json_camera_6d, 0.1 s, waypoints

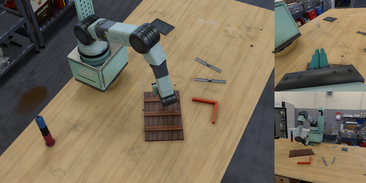R 109 -57 1815, -14 -39 91, 98 -19 7, 5. Camera 1465, -6 -64 -77
{"arm": {"position": [0.109, -0.057, 1.815], "rotation": [-0.148, -0.900, -0.409, 0.978, -0.194, 0.073], "gripper": 0.005}}

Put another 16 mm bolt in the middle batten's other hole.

{"arm": {"position": [0.090, 0.004, 1.779], "rotation": [0.008, -0.837, -0.548, 0.970, 0.140, -0.201], "gripper": 0.004}}
